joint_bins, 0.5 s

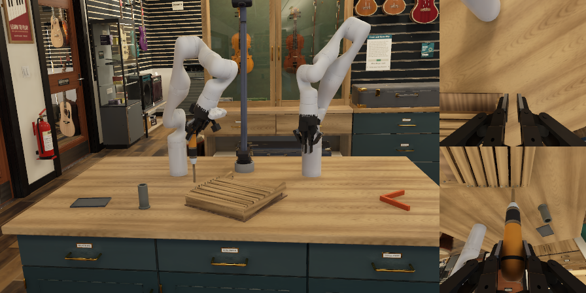R joints 33 37 -1 68 14 106 26, 436 -165 287, -28 -47 -84, 87 -50 -1, 31. L joints -66 26 -96 129 31 58 163, 296 294 195, 0 -1 -100, 50 87 -1, 14. Camera 2002 176 633, -96 -14 -24, -14 99 -4

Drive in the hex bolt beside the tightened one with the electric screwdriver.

128 130 128 132 128 123 126 64 128 128 128 128 128 128 128 42
